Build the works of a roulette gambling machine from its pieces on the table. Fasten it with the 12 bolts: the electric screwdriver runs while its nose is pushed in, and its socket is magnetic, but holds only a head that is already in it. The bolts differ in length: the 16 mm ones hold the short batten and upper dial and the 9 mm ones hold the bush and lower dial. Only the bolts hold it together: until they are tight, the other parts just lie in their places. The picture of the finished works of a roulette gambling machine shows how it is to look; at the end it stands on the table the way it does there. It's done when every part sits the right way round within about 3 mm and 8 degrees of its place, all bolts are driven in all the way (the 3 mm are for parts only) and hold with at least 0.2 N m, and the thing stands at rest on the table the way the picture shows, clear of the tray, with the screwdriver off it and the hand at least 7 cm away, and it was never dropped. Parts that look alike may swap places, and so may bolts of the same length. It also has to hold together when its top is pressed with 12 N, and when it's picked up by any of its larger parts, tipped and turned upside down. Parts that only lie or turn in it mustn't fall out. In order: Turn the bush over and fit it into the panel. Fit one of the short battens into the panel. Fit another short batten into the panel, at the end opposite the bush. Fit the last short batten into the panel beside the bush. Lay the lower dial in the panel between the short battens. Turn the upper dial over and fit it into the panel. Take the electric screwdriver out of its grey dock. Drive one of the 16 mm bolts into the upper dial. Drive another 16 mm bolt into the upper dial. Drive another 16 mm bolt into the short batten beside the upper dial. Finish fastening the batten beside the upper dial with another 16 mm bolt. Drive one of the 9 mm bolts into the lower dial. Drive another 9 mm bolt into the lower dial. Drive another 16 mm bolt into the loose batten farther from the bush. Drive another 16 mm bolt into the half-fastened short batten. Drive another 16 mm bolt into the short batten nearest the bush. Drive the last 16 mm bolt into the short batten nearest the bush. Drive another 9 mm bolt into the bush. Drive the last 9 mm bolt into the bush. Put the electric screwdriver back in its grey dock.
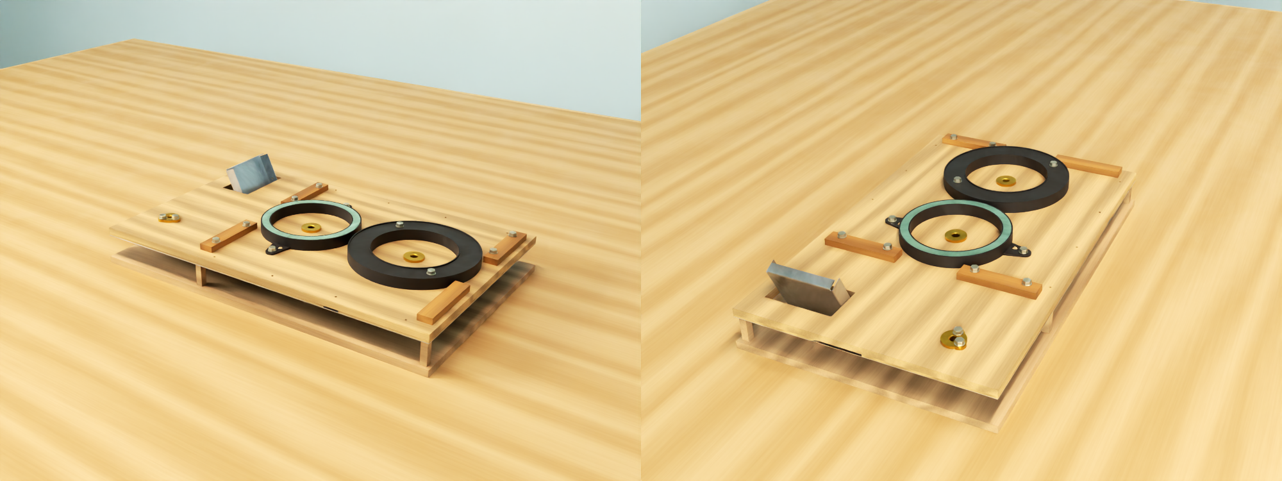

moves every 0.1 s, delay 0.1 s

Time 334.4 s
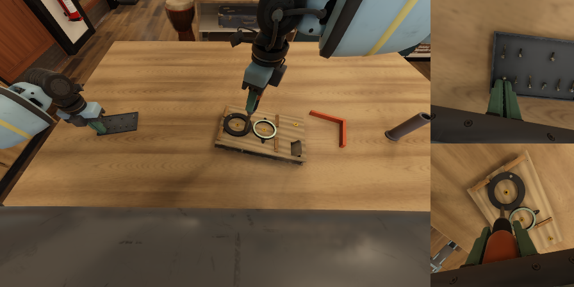C559 R526580328499600501552500585037e594520291 L389623336500600501600500506002e369566262

hold
L500499500
L500496500
L501492500
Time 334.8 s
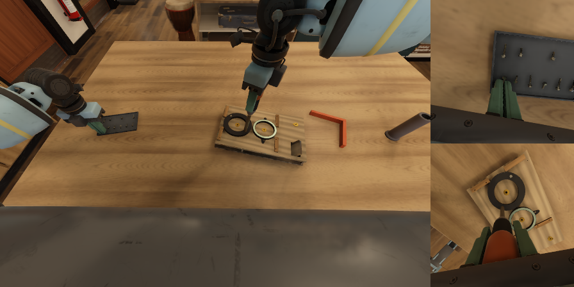C559 R526580328499600501552500585037e594520291 L389623336500600500600500506002e369566262

L501490500500501499500
L506489499500502499500
L515488499501504498500
L527489498502507496500
